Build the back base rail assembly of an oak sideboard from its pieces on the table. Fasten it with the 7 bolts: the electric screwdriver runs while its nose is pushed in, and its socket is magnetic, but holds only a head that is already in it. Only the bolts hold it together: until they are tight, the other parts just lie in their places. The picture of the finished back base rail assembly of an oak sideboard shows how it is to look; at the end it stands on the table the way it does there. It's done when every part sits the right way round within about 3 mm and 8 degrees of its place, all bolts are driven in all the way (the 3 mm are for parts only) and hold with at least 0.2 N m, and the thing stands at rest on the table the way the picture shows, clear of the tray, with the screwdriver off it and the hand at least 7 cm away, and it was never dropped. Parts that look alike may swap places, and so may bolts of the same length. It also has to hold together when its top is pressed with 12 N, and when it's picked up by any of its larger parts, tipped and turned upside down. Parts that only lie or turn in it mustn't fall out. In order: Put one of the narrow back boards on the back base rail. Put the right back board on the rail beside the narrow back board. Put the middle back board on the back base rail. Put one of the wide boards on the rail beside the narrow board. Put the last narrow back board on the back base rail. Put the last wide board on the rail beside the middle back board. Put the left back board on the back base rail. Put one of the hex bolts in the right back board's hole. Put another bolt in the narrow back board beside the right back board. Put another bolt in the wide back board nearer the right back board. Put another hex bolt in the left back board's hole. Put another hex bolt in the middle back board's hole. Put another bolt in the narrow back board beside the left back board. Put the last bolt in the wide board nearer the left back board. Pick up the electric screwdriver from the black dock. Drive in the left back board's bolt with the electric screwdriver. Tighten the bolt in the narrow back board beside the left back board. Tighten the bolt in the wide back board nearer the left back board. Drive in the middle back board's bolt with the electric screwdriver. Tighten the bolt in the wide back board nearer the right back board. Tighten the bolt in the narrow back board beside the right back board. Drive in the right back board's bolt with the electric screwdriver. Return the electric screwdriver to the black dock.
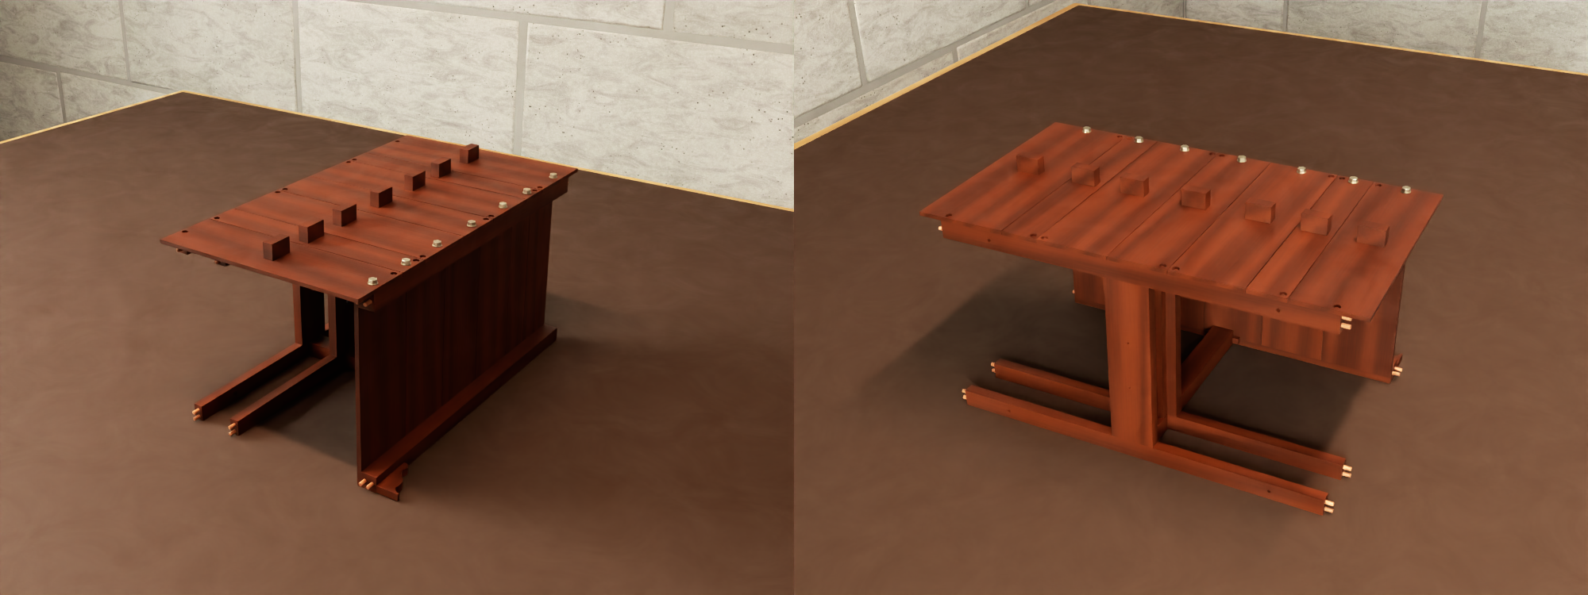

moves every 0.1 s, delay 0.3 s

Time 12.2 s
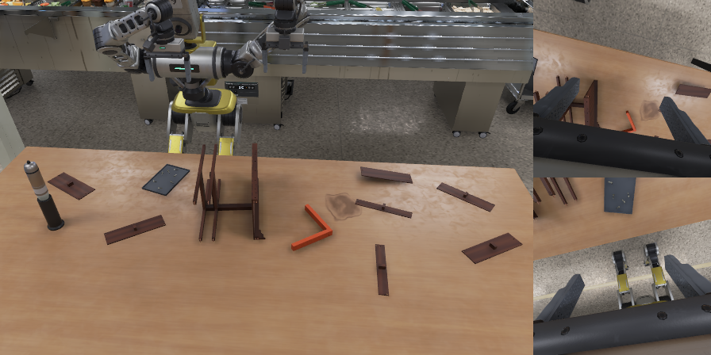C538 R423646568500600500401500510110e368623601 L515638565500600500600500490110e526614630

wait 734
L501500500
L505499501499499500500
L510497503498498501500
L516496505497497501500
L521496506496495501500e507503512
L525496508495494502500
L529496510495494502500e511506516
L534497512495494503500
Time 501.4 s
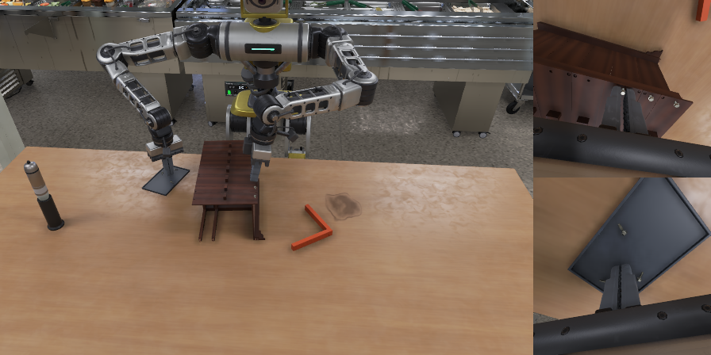C538 R416721543500600500415500447002e371637592 L491682484480598499506500400006e566631519

hold
hold
hold
hold
hold
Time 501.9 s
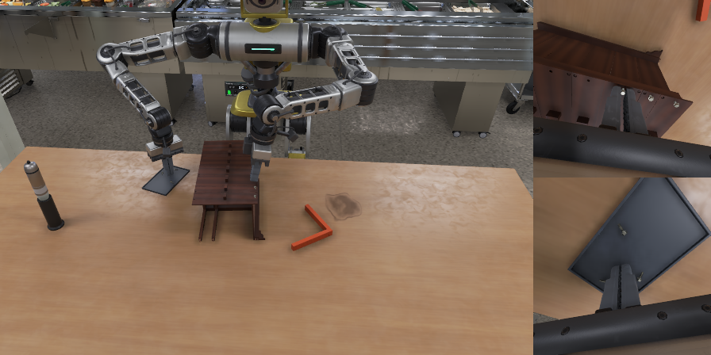C538 R416721543500600500415500447002e371637592 L491682484480598499506500400006e566631519

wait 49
R500501500 L500500500500500500515
R500496501 L500500500500500500507
R500490501
R501485499501502499500 L500496500
R502483497502505498500 L499491500
R504480492504511496500 L497487501499499500500
R505478487507517494500 L494486504499498501500
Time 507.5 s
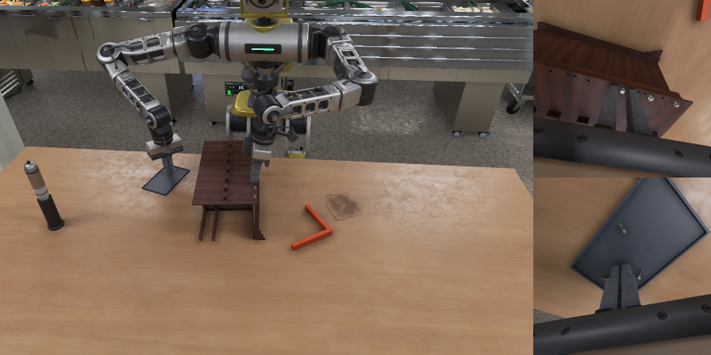C538 R416718544500600501415500448002e371635593 L491682484480598499506500400013e566630519

R508475482510523492500 L487485509498495504503
R510473479513527491500 L479483513497493506500
R511471477515529491500 L472481518495490508496
R511469476516529492500 L466480522494488509500
R511469476517529494500 L464480524495488510500
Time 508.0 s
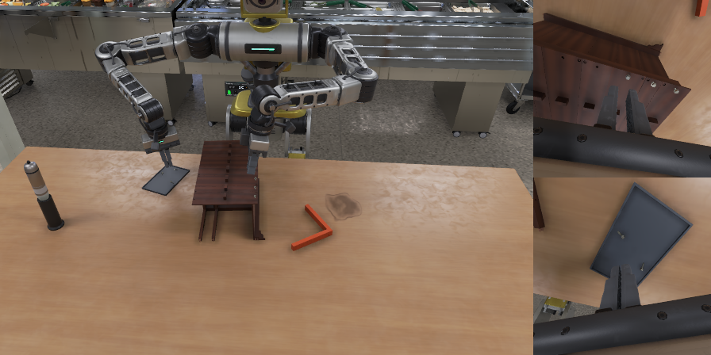C538 R419706537512599512404515477002e372635587 L487674487477597495511498401016e565627519

R510471477519528495500 L463480524495488511500e487491499
R510471478521527496500 L462484525495487512500
R511471478521526497500 L461488527496487513500
R511471479521524498500 L461493527496488513500
R511471480521522498500 L461495526496489513500e473501501
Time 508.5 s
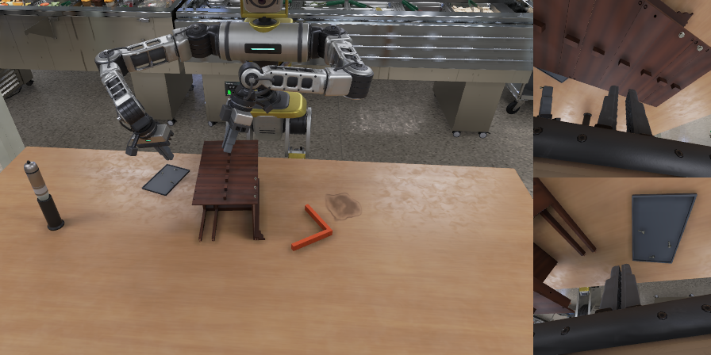C538 R425689524536588530410524537002e377635572 L468663499462590478534491406012e559623518

R511475485518518499500 L463498526497489513500
R510479490514513500500 L465499524498490512500
R508484495509508500500 L469501518498492510500
R506490500504504500500 L474504511498494508500
R505494502 L482506504499496505500e485504504
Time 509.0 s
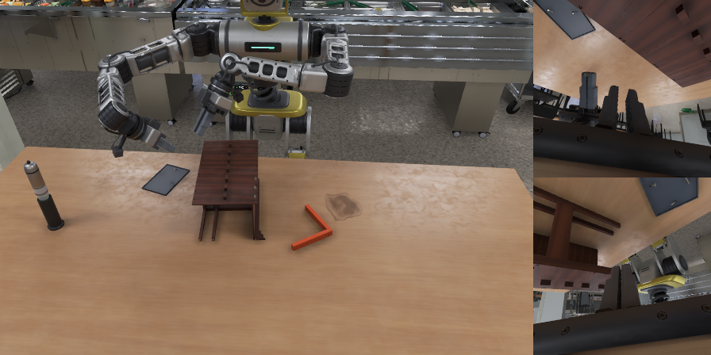C538 R431674514553573543434504575002e384634560 L447660513449577462555496417012e543625519

R503496502 L489506499
L494506497
L496506497
hold
hold
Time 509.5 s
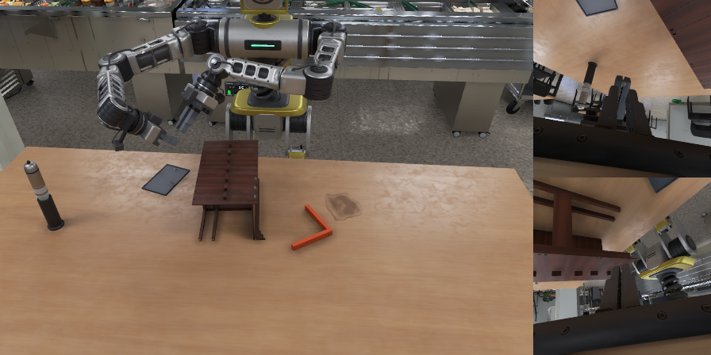C538 R433670514555571544438500578002e384632560 L436663517445571456562500421012e535628521

hold
L500500500
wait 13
L499502498
L498505497500500501500
L497505497
L498504497
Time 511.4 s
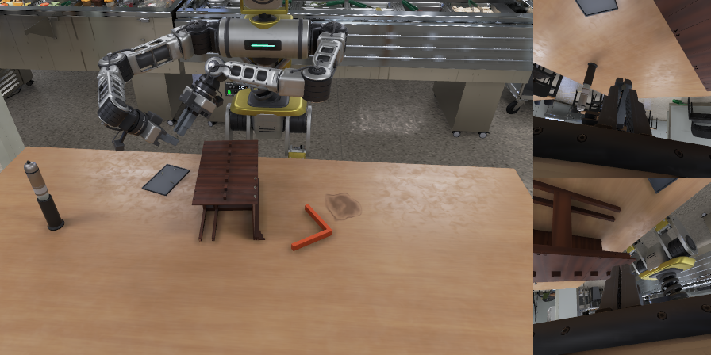C538 R433670514555571544438500578002e384632560 L435664516445571456562500421012e535628521

L498503498
L498503499
hold
hold
L500500500499500500488
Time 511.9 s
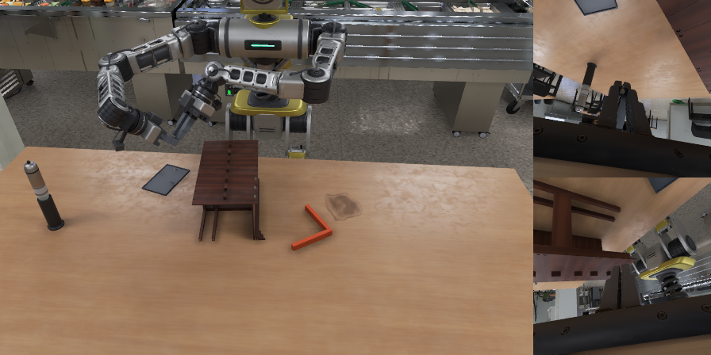C538 R433670514555571544438500578002e384632560 L434666515444571456562500421012e535630521

hold
hold
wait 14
R500500500500500500514
R500500500500500500507
hold
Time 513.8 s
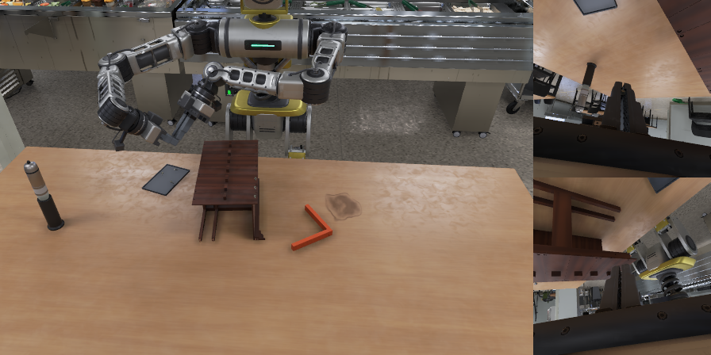C538 R433670514555571544438500578002e384632560 L434666515444570456562499421006e534630521

hold
R499501500 L500499501
R497505498 L502496502
R494509497 L505495503
R492511498498498500500 L509496503501501498500
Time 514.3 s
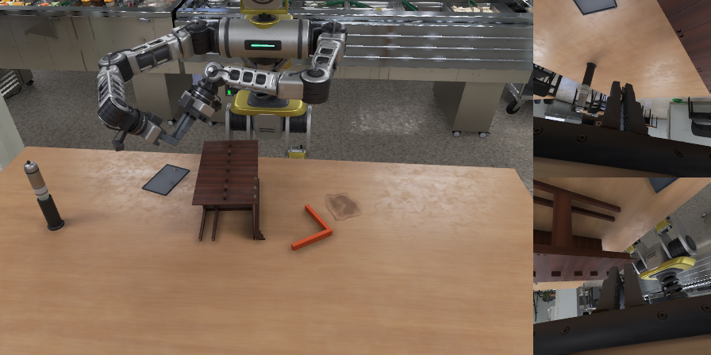C538 R433670514555571544438500578007e384632560 L434666515444570456562499421006e534630521

R491513501495496501500 L514498504501502496500
R489517506492494503500 L520500506502504493500
R487522511488492505500 L527502507503507491500
R485526515485489506500 L534505507503509488500
R485528518483486507500 L538507508504511486500e525489496
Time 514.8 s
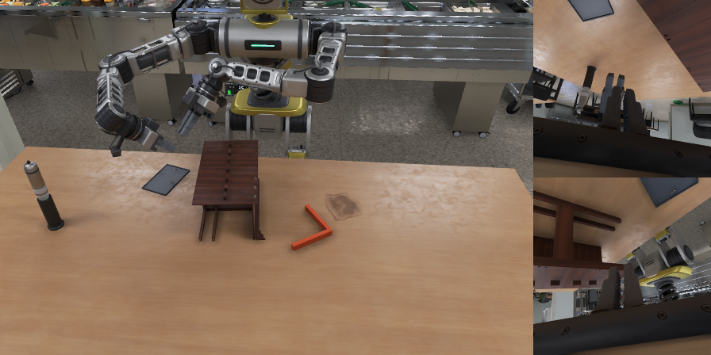C538 R429677514551575542434504575007e383634561 L440665517447574459559497419006e539628520

R484529521483485507500 L539506508504512486500
R484528522484485508500 L540506509505512486500
R485529521485485509500 L539507509505512486500
R485528519485484509500 L539506508505512487500
R485527520486484510500 L541506509506513488500
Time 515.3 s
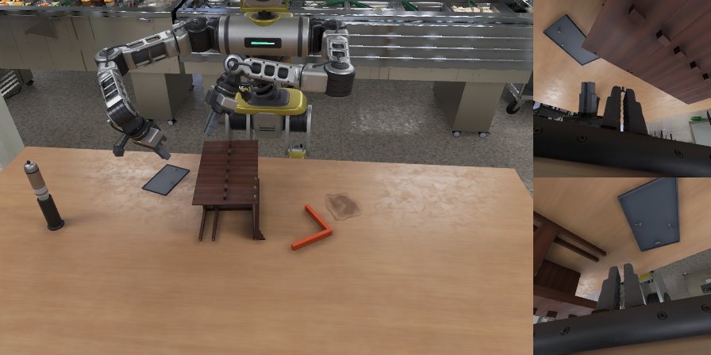C538 R420692525532591527416514552007e376633576 L460668522459588474540492409006e553623518

R485526520487484510500 L541506510507513488500
R485526519488484510500 L539507509506512489500
R486525516490486509500 L533508507505511490500
R490522512493489507500 L526511506505509492500
R493519508495493505500 L518514504504506495500
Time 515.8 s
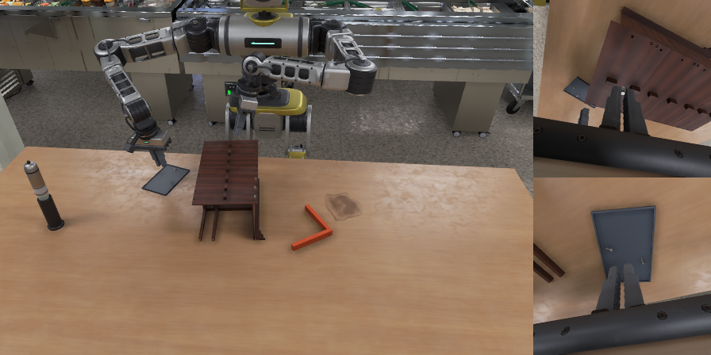C538 R412707535509599508403507521007e372631590 L482671527476597492515496401006e566622519

R496515504497496503500 L509515502502503497500
R499510502 L504513500
R500507501500500501500 L501509499
R501504500 L500505499
L500502500
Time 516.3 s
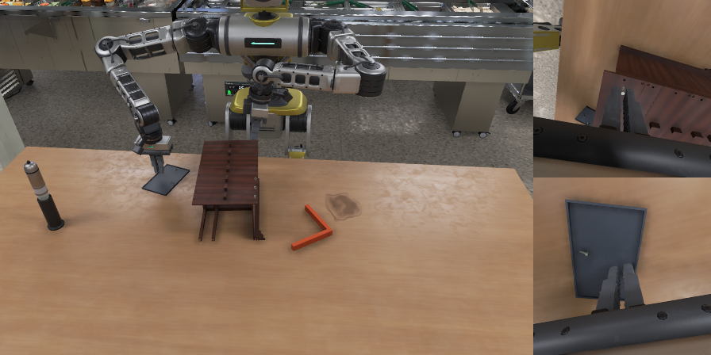C538 R409716539500600500400500508007e371632593 L491678529484599500505500400006e571625520

hold
hold
hold
hold
hold
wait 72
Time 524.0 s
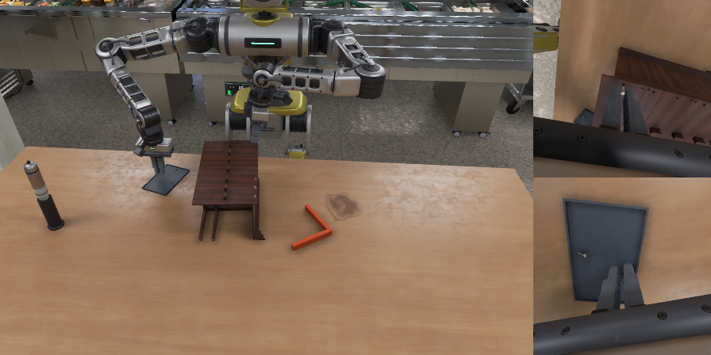C538 R409717539500600500400500509007e371632593 L491679529484599499505500400006e571626520

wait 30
R500502501 L500502500500500502500
R500503502 L500505500500500503500
R500506502 L500506500499500503500
R500508502 L500505499
R500508502500499500500 L500503499
R500506501
L501501501
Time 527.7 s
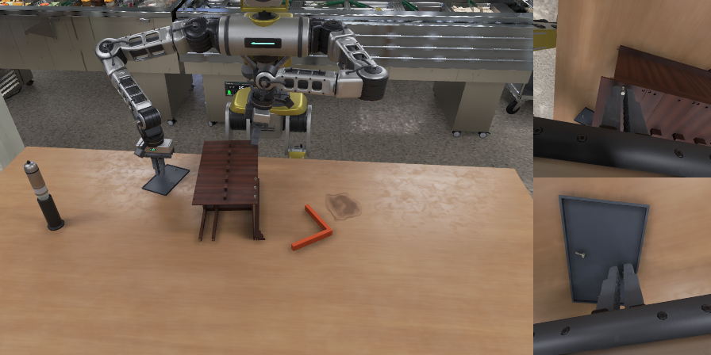C538 R409720540499600500400499509007e372633593 L491681529480598499505500400006e573628521

R500501500500500500493
L500500500
L499500500
hold
hold
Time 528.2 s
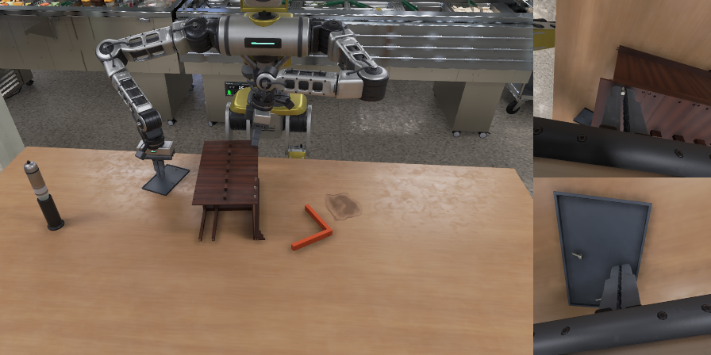C538 R409721540500600500400500508002e372634593 L491682529480598498505500400006e573628521

L500501500
L500503500
hold
hold
hold
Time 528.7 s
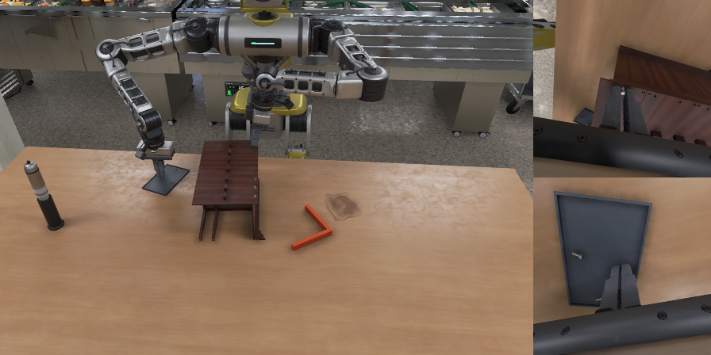C538 R409721540500600500400500508002e372634593 L491682529480598499505500400006e573629521

hold
hold
hold
hold
hold
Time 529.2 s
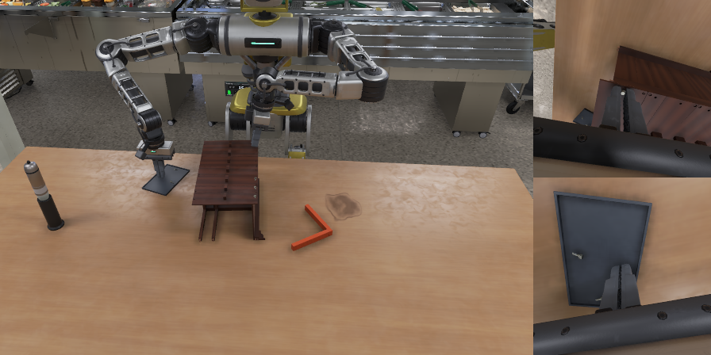C538 R409721540500600500400500508002e372634593 L491682529480598499505500400006e573629521

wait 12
R500499500 L500500500500500500515
R500493501 L500500500500500500507
R501487500501501499500 L500498500
R502484498502502498500 L500493500
R503483495503505497500 L499488500
R507480491505508495500 L496486499500498501500
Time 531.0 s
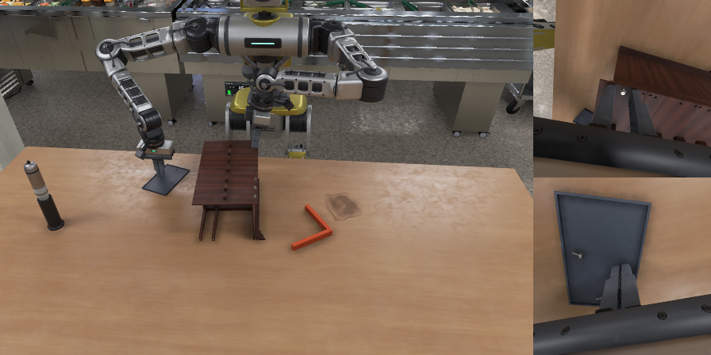C538 R409719541500600500400500508002e371633593 L491682529480598499505500400013e573629521

R510476486508511492500 L491485498499496503500
R513473482510515490500 L484484496497494505503
R515471480512516489500 L475482495495491507500
R516470479514516490500 L468480495495489509496
R517470479515516490500 L465479494495488510500
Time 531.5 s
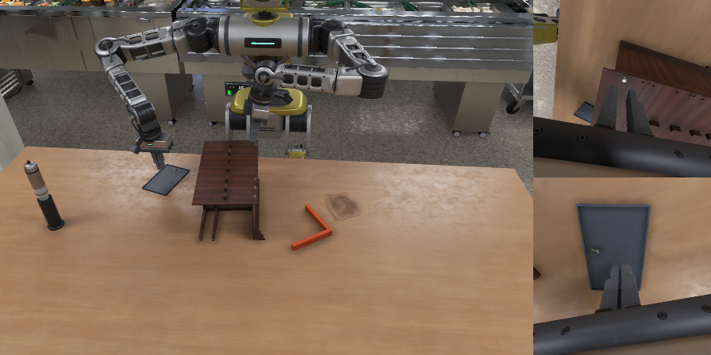C538 R413708536511599510403508523002e372632589 L488675528478597496510499400013e571625520

R517469480515516491500 L465481493494487511500
R516468480515516492500 L464483494494487512500
R515469479516515492500e512498471 L462485494495488512500e474495499
R515470479517514493500 L460489494496488512500
R515471480517513494500 L459493493496488513500
